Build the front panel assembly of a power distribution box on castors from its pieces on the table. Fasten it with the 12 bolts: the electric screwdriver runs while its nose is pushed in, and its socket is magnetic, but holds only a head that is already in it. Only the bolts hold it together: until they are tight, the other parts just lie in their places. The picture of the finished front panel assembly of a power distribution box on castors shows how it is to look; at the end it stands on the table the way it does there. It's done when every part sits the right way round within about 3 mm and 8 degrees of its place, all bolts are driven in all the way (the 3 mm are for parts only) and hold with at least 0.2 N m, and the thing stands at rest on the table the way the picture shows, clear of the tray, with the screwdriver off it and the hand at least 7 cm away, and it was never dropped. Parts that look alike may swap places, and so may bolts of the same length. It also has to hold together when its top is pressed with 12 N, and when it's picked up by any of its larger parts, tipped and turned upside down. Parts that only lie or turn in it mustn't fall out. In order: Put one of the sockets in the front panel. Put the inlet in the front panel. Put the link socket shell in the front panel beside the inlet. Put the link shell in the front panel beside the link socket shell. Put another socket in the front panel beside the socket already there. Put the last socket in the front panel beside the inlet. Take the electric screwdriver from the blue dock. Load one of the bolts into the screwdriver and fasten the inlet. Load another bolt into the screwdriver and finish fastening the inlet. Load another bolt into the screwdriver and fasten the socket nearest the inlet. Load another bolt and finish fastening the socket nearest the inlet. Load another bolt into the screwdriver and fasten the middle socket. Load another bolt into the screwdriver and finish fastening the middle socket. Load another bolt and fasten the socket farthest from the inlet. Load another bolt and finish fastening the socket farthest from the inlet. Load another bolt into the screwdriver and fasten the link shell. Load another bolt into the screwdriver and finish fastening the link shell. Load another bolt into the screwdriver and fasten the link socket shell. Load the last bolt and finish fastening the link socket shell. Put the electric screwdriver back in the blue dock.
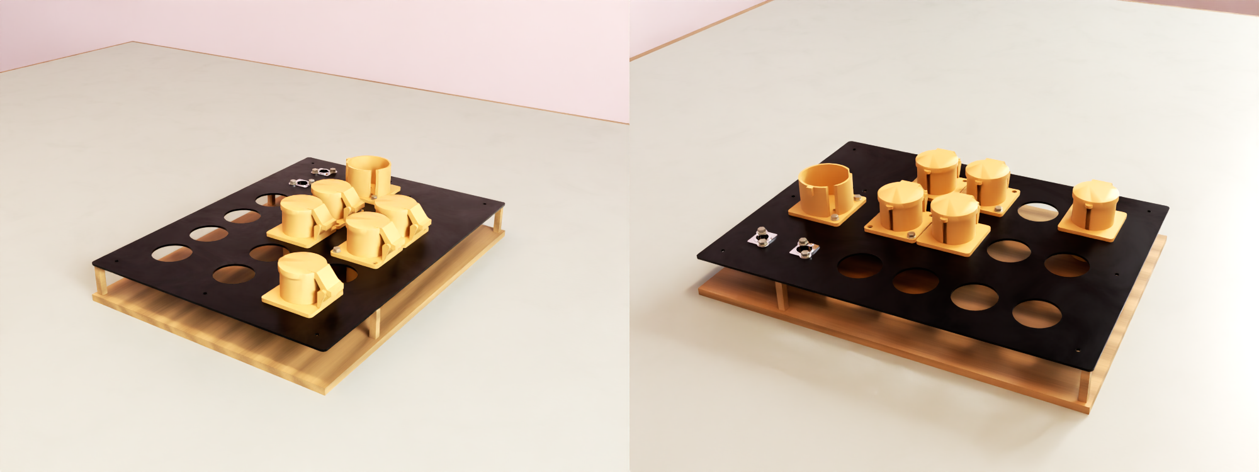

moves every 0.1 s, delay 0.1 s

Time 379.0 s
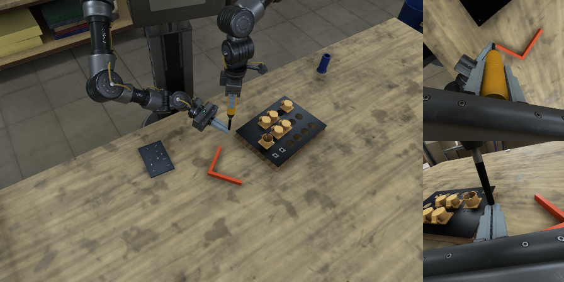C553 R523735439584518449448500415001e414693452 L523697439500600500488500401030e561608483

hold
hold
hold
hold
hold
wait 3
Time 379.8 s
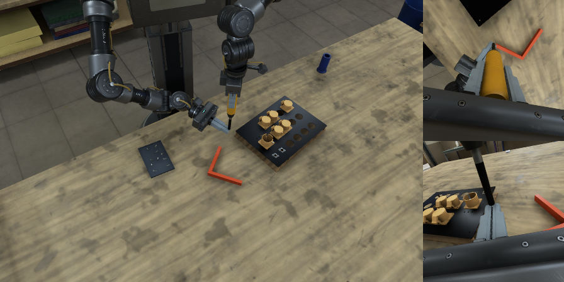C553 R523735439584518449448500415001e414693452 L523697439500600500488500401030e561608483

hold
R500500501500500500514
R500500501500500500509
hold
hold
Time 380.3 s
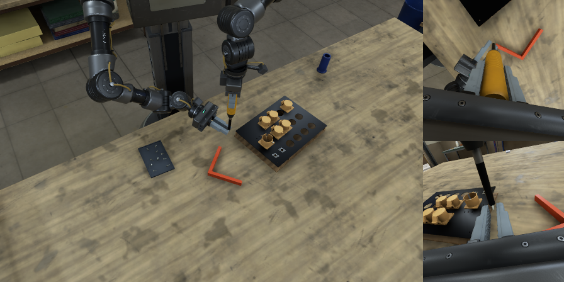C553 R524735439584518449448500415012e414693452 L523697439500600500488500401030e561608483

hold
hold
hold
hold
L500498501
L500496501
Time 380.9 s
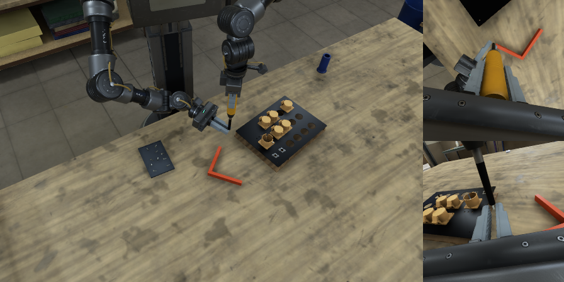C553 R523735439584518449448500415009e414693452 L523697439500600500488500401030e561608483

L500494501
L499491500
L499490500
L499491500
L500494501
